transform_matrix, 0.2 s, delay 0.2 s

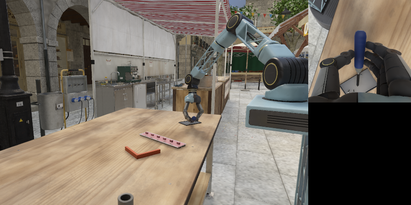R 573 -319 835, -18 35 -92, 89 45 0, 25, tips 0 -26 175, 30 23 178, 0 23 177, -30 23 177. Base. Camera 82 1012 1177, 51 -84 -16, -86 -52 0
matrix: -0.415 0.892 -0.180 0.573 0.823 0.452 0.345 -0.319 0.389 -0.005 -0.921 0.835; gripper: 0.025; thumb: 0.000 -0.026 0.175; index: 0.030 0.023 0.178; middle: 0.000 0.023 0.177; ring: -0.030 0.023 0.177
base: 0.000 0.000 0.000

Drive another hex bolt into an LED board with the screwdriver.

matrix: -0.414 0.892 -0.180 0.580 0.822 0.452 0.346 -0.333 0.390 -0.005 -0.921 0.835; gripper: 0.010; thumb: 0.000 -0.002 0.166; index: 0.030 0.009 0.173; middle: 0.000 0.010 0.173; ring: -0.030 0.009 0.172
